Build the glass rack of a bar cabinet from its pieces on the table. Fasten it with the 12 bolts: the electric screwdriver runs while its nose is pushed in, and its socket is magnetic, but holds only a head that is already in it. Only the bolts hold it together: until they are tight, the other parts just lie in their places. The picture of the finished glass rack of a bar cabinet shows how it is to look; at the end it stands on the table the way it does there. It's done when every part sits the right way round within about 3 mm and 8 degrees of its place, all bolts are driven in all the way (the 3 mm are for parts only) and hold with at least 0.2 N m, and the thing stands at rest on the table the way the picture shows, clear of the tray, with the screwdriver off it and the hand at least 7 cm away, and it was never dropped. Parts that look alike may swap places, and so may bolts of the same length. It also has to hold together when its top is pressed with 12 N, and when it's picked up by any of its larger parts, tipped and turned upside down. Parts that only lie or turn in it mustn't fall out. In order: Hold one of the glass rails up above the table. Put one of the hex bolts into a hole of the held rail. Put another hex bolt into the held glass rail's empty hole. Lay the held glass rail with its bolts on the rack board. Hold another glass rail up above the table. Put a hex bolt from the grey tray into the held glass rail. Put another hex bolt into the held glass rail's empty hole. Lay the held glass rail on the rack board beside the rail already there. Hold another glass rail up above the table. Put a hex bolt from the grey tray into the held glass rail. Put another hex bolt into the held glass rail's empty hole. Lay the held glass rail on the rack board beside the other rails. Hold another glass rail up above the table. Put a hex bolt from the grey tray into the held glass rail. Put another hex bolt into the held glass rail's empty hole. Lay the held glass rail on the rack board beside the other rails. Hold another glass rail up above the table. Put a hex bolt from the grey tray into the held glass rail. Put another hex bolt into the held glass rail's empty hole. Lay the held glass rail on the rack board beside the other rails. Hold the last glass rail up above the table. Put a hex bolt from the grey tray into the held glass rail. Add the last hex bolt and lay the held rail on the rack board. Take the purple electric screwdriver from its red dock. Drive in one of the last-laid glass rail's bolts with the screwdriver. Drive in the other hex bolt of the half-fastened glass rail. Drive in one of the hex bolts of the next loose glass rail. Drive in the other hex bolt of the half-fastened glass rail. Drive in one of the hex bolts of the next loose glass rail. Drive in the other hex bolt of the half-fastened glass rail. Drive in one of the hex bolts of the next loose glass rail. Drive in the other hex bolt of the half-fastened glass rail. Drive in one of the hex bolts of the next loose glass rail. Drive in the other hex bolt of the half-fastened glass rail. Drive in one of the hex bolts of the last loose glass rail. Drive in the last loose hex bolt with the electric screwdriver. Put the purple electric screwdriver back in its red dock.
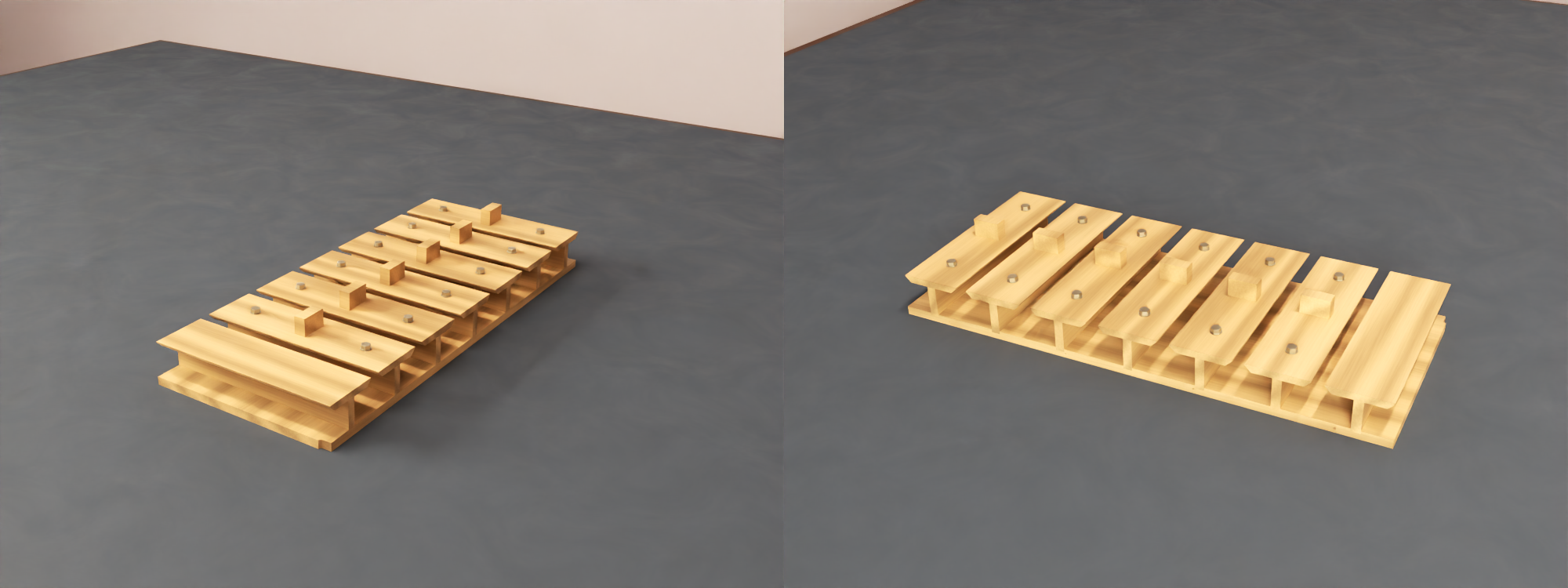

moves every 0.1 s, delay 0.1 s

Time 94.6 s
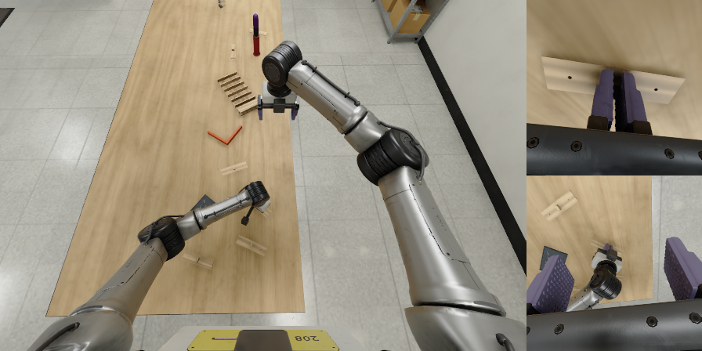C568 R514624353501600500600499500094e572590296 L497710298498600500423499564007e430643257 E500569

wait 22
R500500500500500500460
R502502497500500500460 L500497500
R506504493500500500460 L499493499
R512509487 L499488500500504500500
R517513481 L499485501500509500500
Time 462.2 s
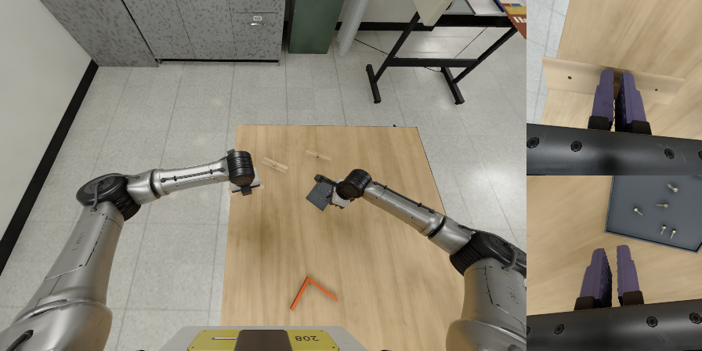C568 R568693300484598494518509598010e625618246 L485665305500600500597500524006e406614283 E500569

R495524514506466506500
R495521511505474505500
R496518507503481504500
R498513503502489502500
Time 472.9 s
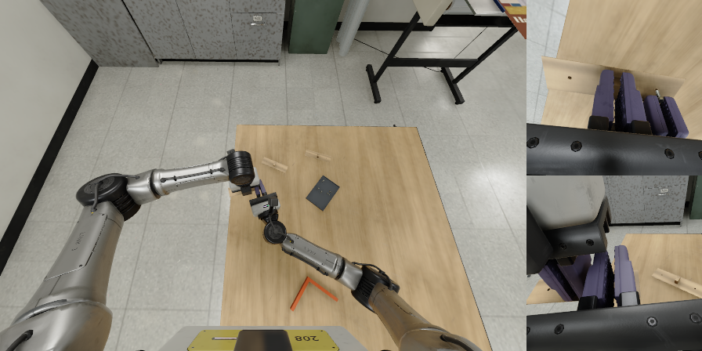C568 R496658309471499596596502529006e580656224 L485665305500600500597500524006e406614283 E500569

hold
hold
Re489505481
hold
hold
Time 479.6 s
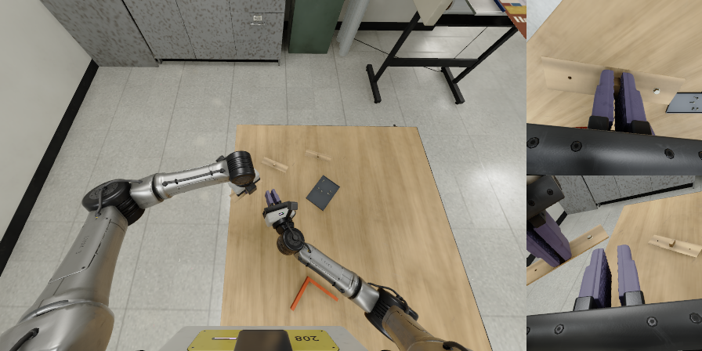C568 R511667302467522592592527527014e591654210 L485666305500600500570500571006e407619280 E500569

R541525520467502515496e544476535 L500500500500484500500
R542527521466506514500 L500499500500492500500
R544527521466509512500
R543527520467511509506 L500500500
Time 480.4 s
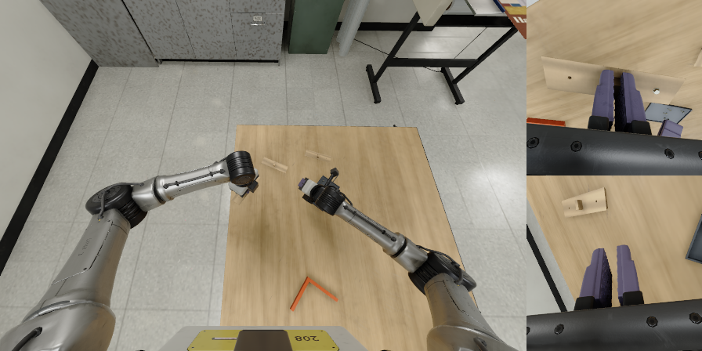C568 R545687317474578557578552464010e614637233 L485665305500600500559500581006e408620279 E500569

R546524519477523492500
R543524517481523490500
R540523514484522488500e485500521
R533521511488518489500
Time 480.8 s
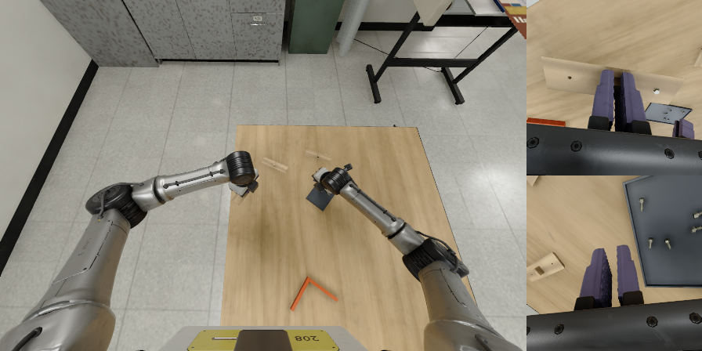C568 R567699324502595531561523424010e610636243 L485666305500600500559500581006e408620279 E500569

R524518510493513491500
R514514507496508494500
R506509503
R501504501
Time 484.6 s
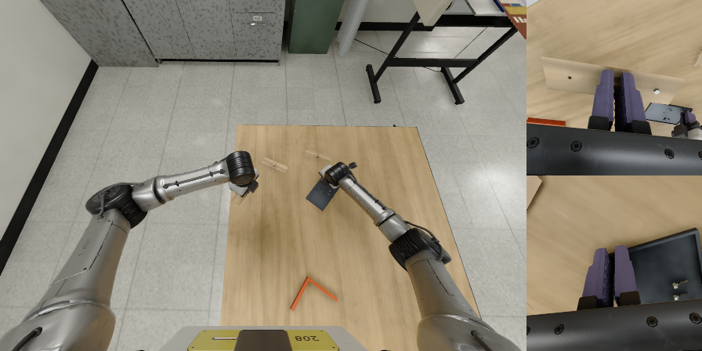C568 R577711330510596526559515421006e604637248 L485666305500600500559500581006e408620279 E500569

R499492501
R500493501500500500507
hold
hold
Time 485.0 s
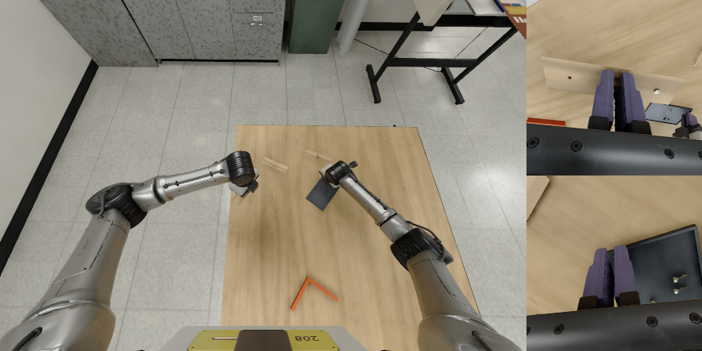C568 R577708330510596526559515421006e605636248 L486666305500600500559500581006e408620279 E500569

hold
hold
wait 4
Re475526480
hold
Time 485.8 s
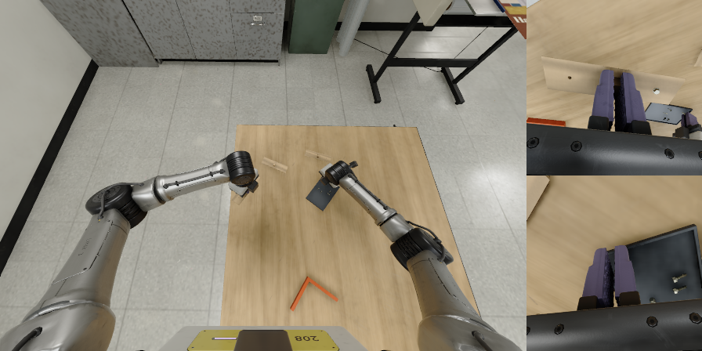C568 R577708331510596526560515421006e602639246 L486666305500600500559500581006e408620279 E500569

hold
hold
hold
R500500500
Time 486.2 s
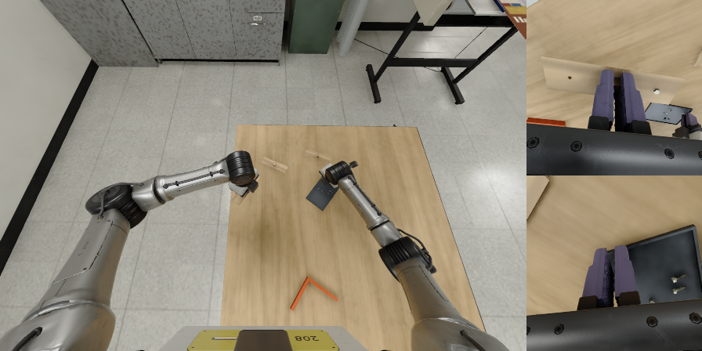C568 R577708330510596526559515421006e599643244 L486665305500600500559500581006e408620279 E500569

hold
hold
hold
hold
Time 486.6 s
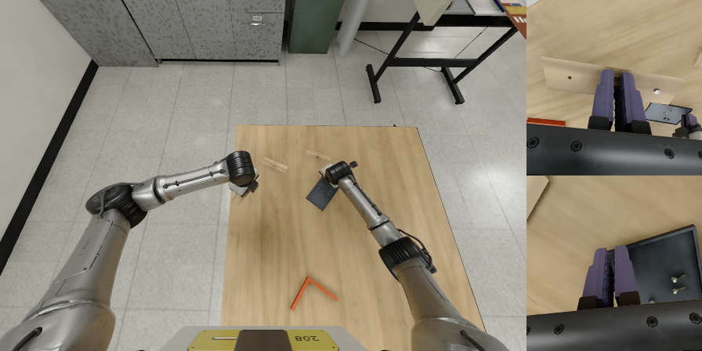C568 R577708330510596526559515421006e599643244 L485665305500600500559500581006e408620279 E500569

hold
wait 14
R498499499501499500500
R495496498502499500500
R490492495504497499500
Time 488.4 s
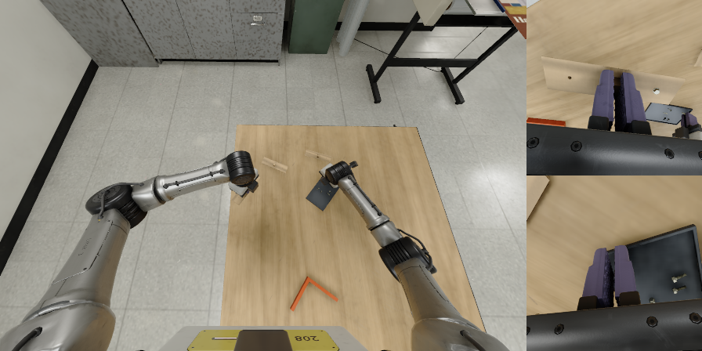C568 R577708330510596527560515421006e599643243 L485665305500600500559500581006e408620279 E500569

R483488492506495499500
R475486488509493498500
R467485484513491497500
R460484482515490497500
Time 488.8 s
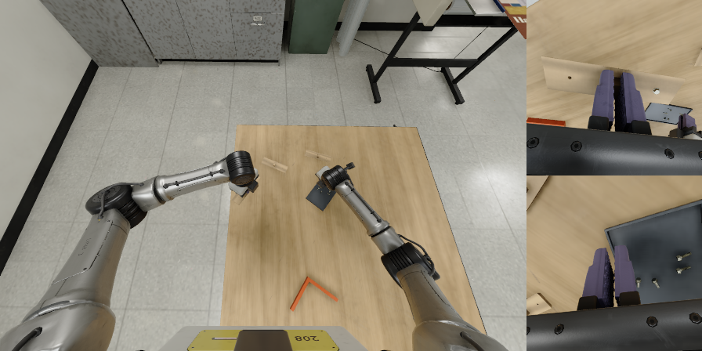C568 R568703326510592537566522428006e600645236 L486665305500600500559500581006e408620279 E500569

R458482481516489496500
R457480482516489495500e495508482
R457478481516490495500
R456477480516491494500
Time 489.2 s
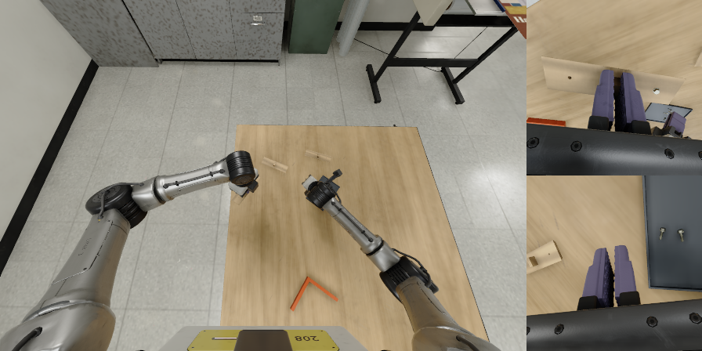C568 R551695318508580559578531446006e598649228 L485666305500600500559500581006e408620279 E500569

R455478480516491493500
R456478482517491493500e483509489
R457479482517491493500
R458479481517492492500
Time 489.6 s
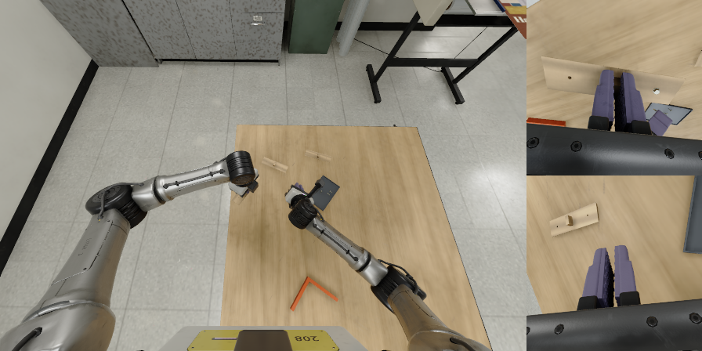C568 R532685311507563577587534465006e591653222 L485665305500600500559500581006e408620279 E500569

R457478480516493491500e477509491
R457477481517494491500
R459477482517494491500
R460479480517495491500e476507496
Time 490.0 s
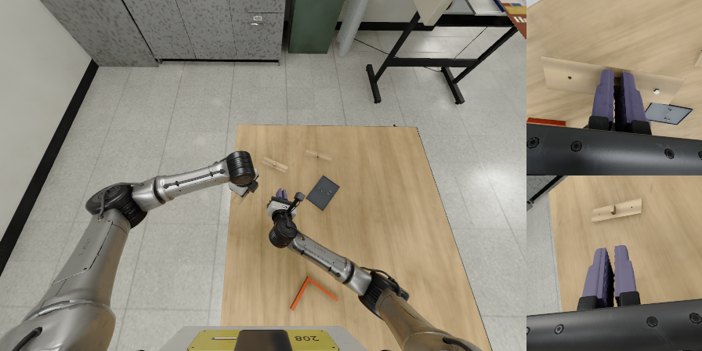C568 R514675303505542591594528481006e580657218 L485666305500600500559500581006e408620279 E500569

R459480480517495490500
R457478481517496490500
R455476481516497490500
R457476482516498490500e469503505
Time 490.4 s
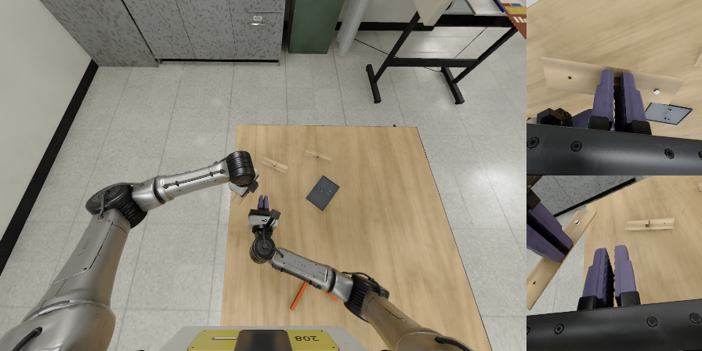C568 R496666295504518598598517493006e568659218 L485666305500600500559500581006e408620279 E500569

R463480486515498491500
R471485493512499492500
R479490502508499494500
R486494509505499497500
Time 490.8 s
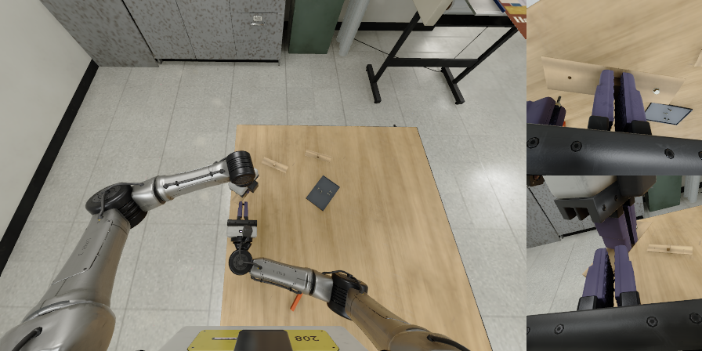C568 R481658290503499600600505497006e557659221 L485665305500600500559500581006e408620279 E500569

R495498515503500499500
R499500516
R500500513
R500500508
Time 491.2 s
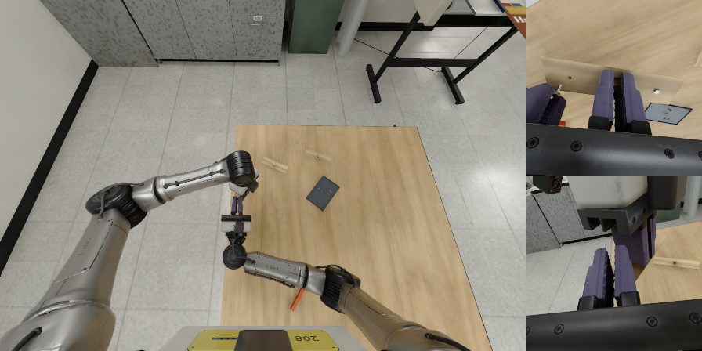C568 R479657296503495600600503497006e555659225 L486665305500600500559500581006e408620279 E500569

R500500504
R500500501
hold
hold
hold
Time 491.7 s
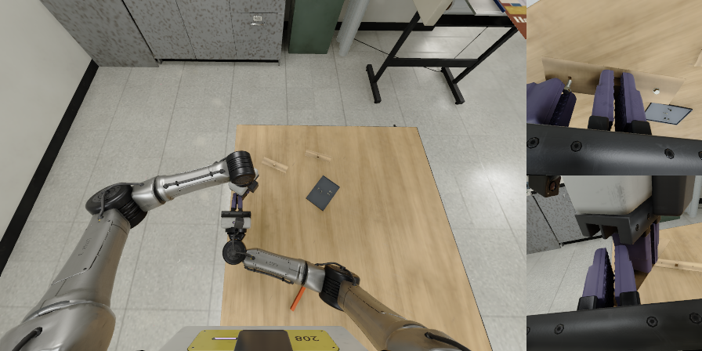C568 R479657297503495600600503497006e555658226 L485665305500600500559500581006e408620279 E500569

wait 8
R500501500499500499500
R500502499
R500503499499500499500
R500503499499500499500
R500502499
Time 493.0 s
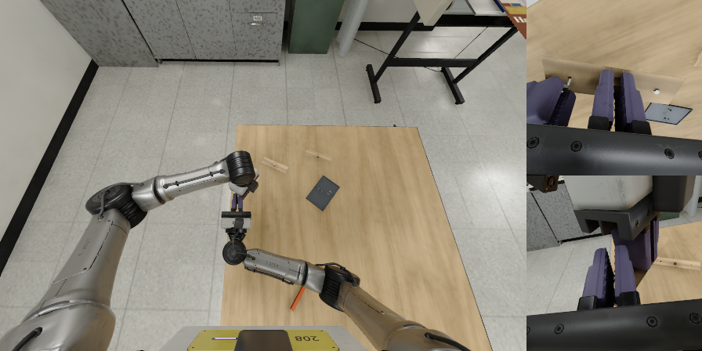C568 R479658297503497600600501497006e555659225 L485665305500600500559500581006e408620279 E500569

hold
hold
hold
Re498501491
hold
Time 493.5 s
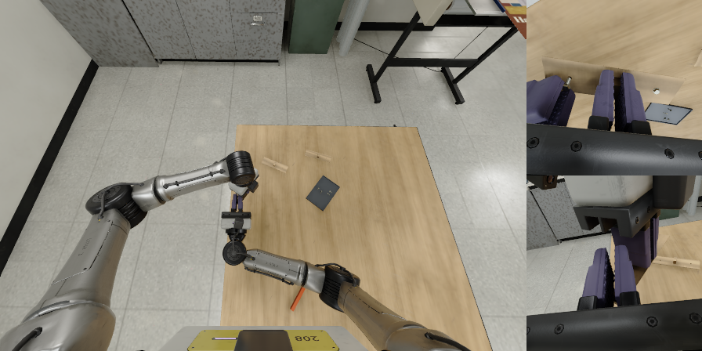C568 R479658297503497600600501497006e555659224 L485665305500600500559500581006e408620279 E500569

hold
hold
hold
hold
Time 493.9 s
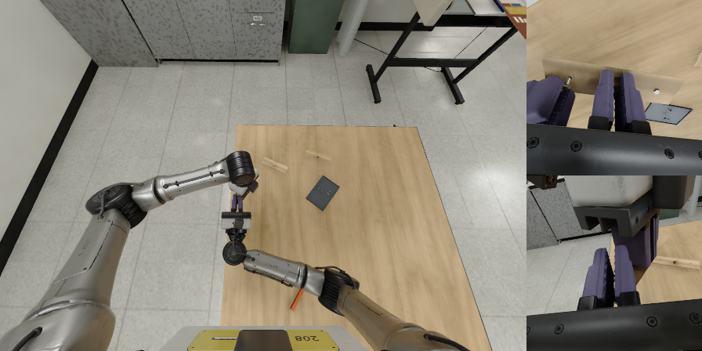C568 R479658297503497600600501497006e554659223 L485666305500600500559500581006e408620279 E500569

hold
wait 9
R500501500
R500502500
R500502500
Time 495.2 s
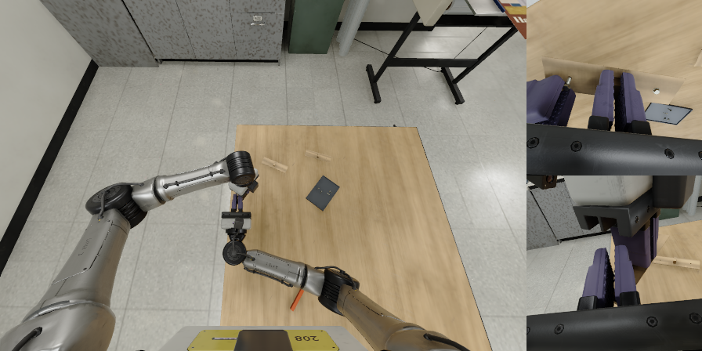C568 R479659297503497600600501497006e554659223 L485666305500600500559500581006e408620279 E500569

R500502500
hold
hold
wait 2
Re497501489
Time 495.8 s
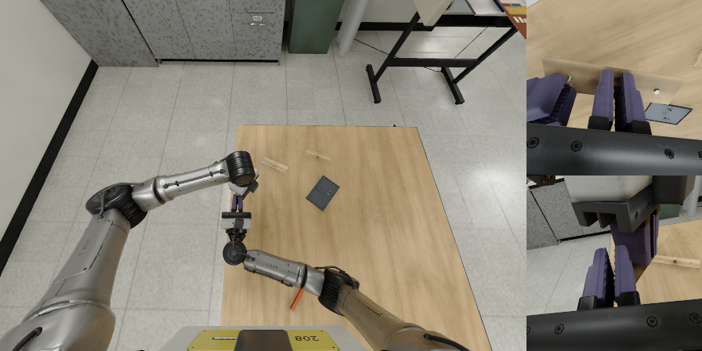C568 R479659297503497600600501497006e554659223 L485666305500600500559500581006e408620279 E500569

hold
hold
hold
R500500501 L500499501
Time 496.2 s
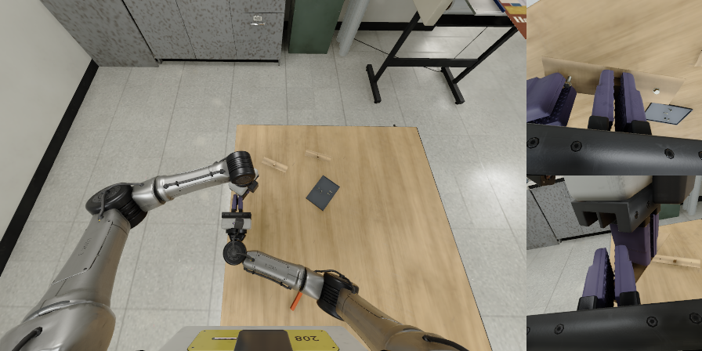C568 R479659297503497600600501497006e553659220 L485666305500600500559500581006e408620279 E500569

hold
hold
hold
hold
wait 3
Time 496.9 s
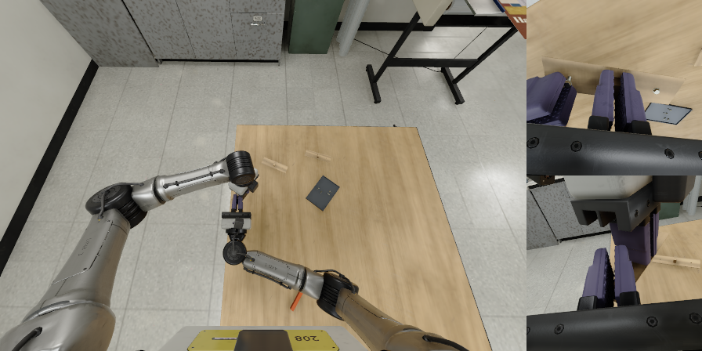C568 R479660297503497600600501497006e553659220 L485666305500600500559500581006e408620279 E500569

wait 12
R500501500
R500502499500500500514
R500502499500500500505
hold
hold
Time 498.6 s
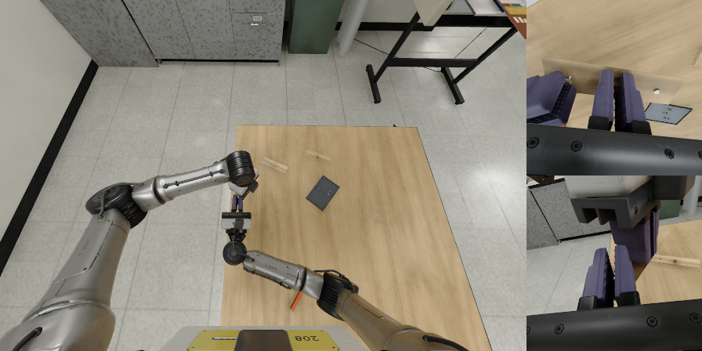C568 R479660296503497600600501497010e553659220 L485666305500600500559500581006e408620279 E500569

hold
R501500497
R501500492
R500499485
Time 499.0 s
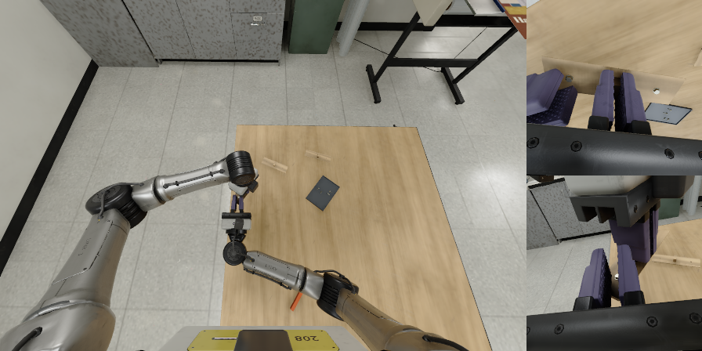C568 R479660296503497600600501497011e554659219 L485666305500600500559500581006e408620279 E500569

R502499481499499501500
R508499479496497502500
R517501480492494504503
R527503485487492508500
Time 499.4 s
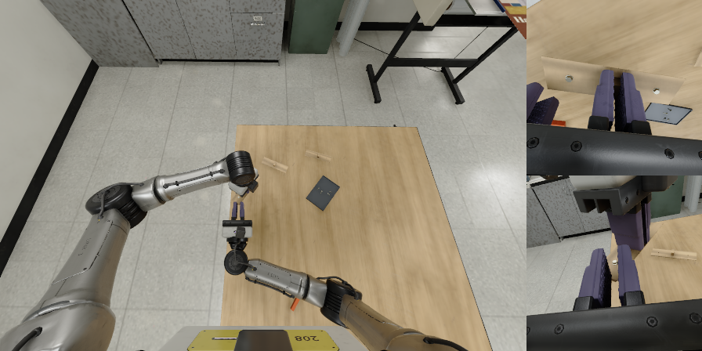C568 R481660288500501600600503500011e560660212 L485666305500600500559500581006e408620279 E500569

R535505491484490510500e550496490
R542505497481488512500
R547506501479487513503
R549506500478487512496e571478509
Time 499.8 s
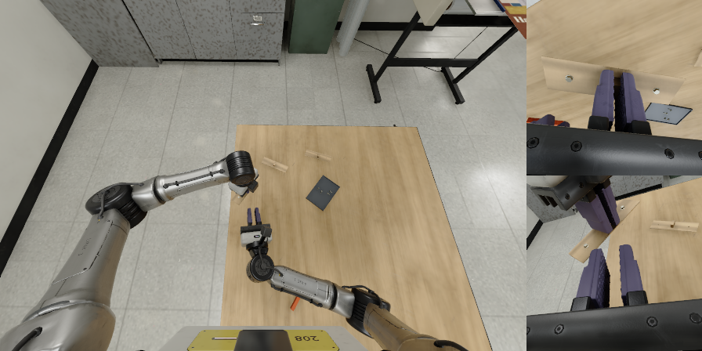C568 R496662284482524595597521513014e584657209 L485666305500600500559500581006e408620279 E500569

R548506499478488510500
R548505501477490507500
R548504502477491505506e564458524
R548505502477493502500
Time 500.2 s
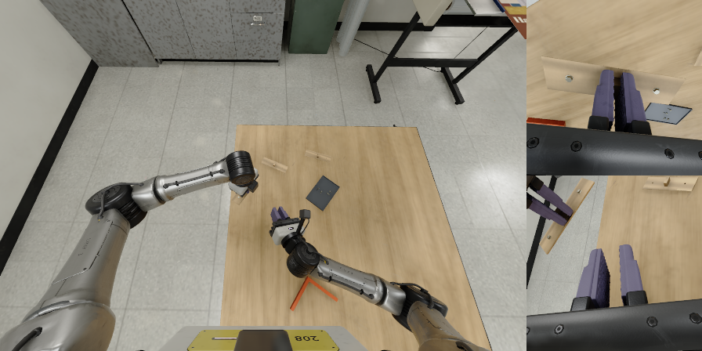C568 R517664284463549579590539518010e612642216 L485665305500600500559500581006e407620279 E500569

R548507501477495498500
R548508500476496494500
R549507500476497491500e537450524
R552505501476498488500
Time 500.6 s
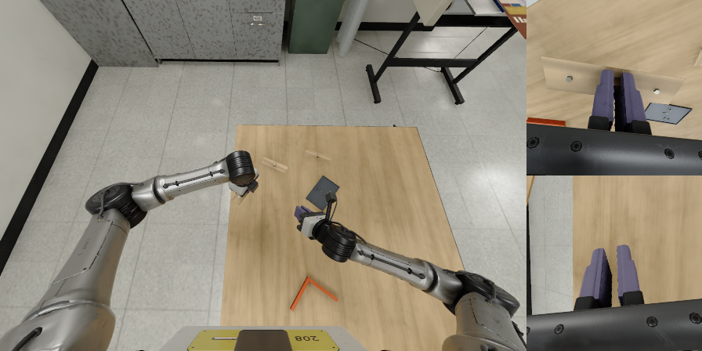C568 R537667284460573555590541511010e631622225 L485665305500600500559500581006e407620279 E500569

R554504500475499485500
R554505498475499482500
R554505497476499480500
R548503498479500481500
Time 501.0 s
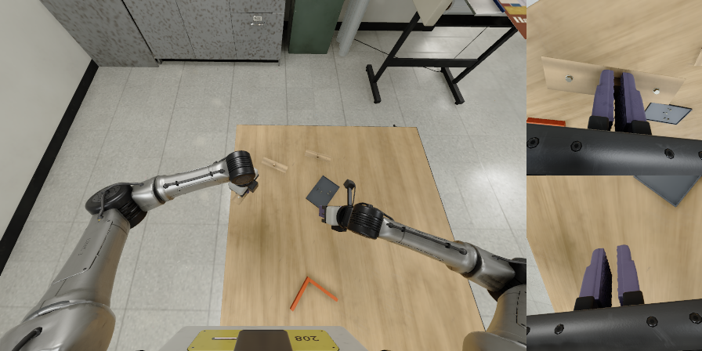C568 R560668283478594525597523501010e639607231 L485665305500600500559500581006e407620279 E500569

R540501500482500483500
R527501501487500487500
R517501501492499491500
R508502500
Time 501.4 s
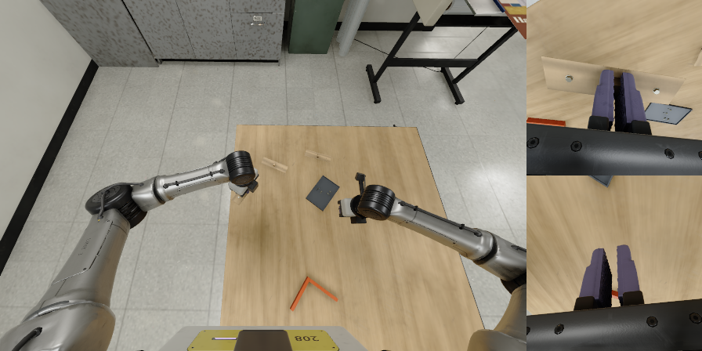C568 R575668283498600502600502498010e640604234 L485665305500600500559500581006e407620279 E500569

R503501500499500498500
hold
hold
hold
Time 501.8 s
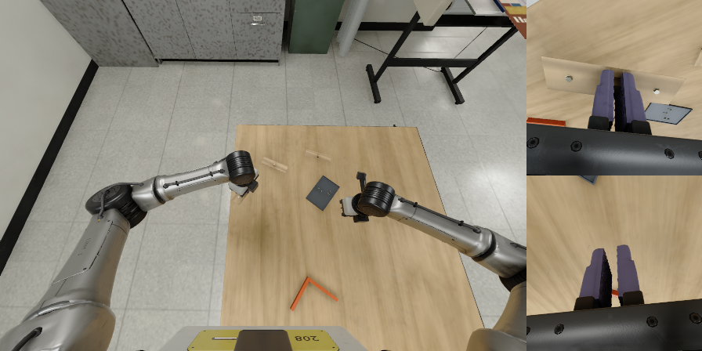C568 R576669283501600501600499499010e639604234 L485665305500600500559500581006e408620279 E500569

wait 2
B496500498
B488500495
B480500491
B472501487
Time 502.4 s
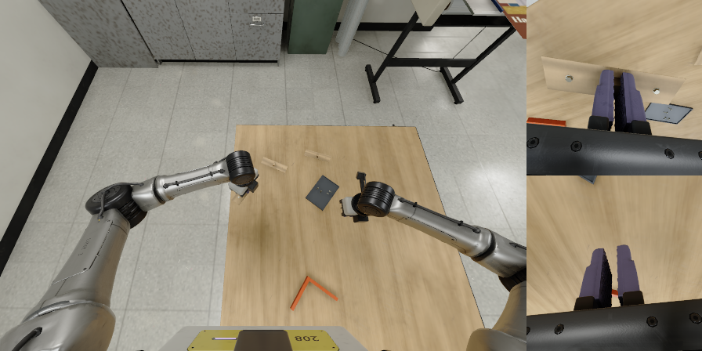C568 R578670279501600501600499499010e642605229 L487666301500600500558500581006e410621273 E500568

B464501484
B457499481
B451498478
B446498475
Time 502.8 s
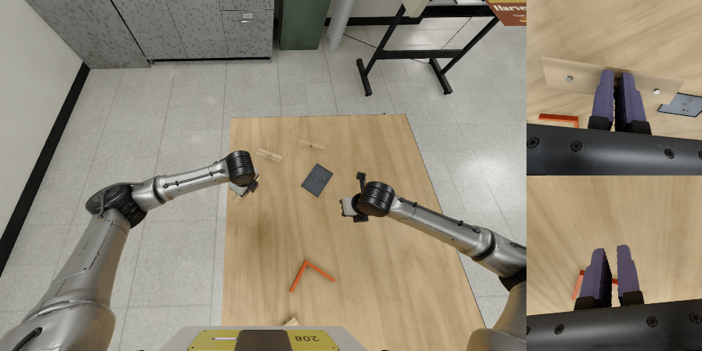C568 R576671271501600501600499499010e640606218 L486668293500600500559500581006e409622265 E500569

B440497473
B436496471
B432494469
B430492468
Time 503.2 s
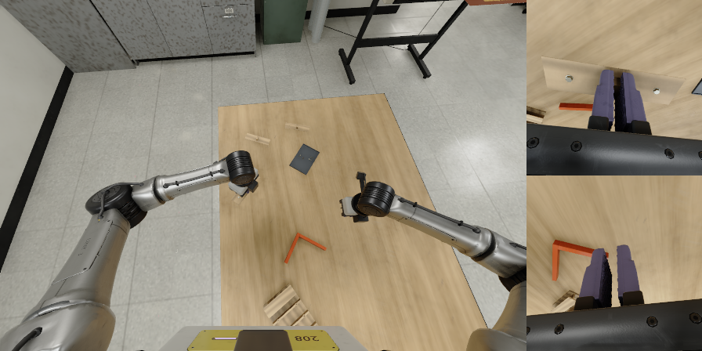C569 R577665272501600501600499498010e641601218 L487662295500600500559500580006e410617267 E500569

B428490467
B428488467
B428487467
B429485468
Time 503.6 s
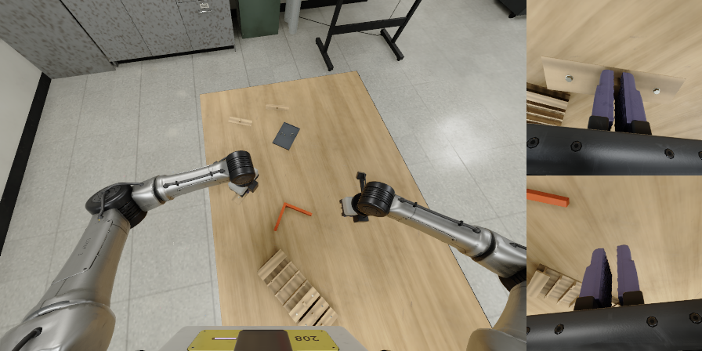C569 R579670272501600501600499498010e644605218 L489667295500600500559500581006e413621266 E500569

B432484469
B435483470
B440483471
B445483473
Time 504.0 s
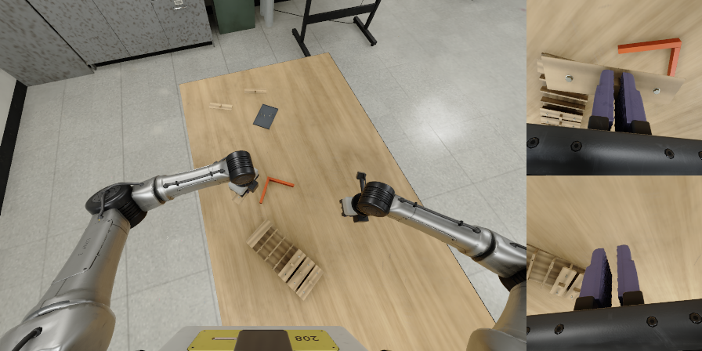C570 R579670272501600501600499498010e644605218 L489667295500600500560500580006e413621267 E500569

B450483476
B456484479
B463486482
B470488485
